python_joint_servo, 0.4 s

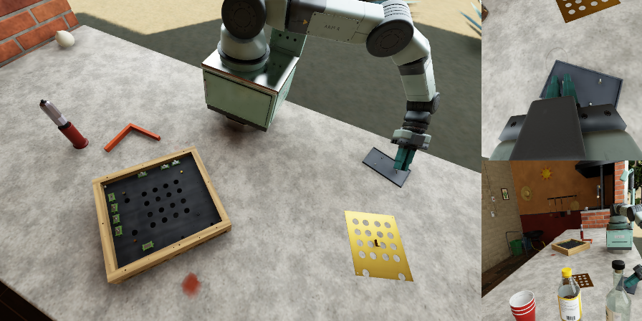R joints -104 84 7 53 -63 68 133, -18 596 31, 74 16 -65, 21 -98 0, 11. Camera 604 231 644, -51 -19 -84, -44 89 6
arm.servo_j([-1.820, 1.459, 0.119, 0.923, -1.106, 1.189, 2.315])
arm.gripper.move(0.011)

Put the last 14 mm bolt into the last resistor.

arm.servo_j([-1.821, 1.493, 0.142, 0.886, -1.156, 1.230, 2.328])
